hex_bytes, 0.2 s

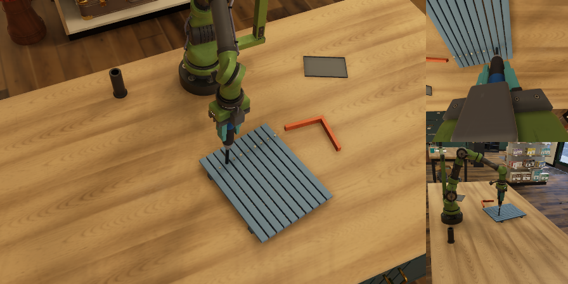R 36 983 725, 0 100 -1, -84 -1 -55, 32. Camera 1171, 0 82 57, 100 1 0

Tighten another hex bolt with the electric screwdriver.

7FF80080A800800800FFF
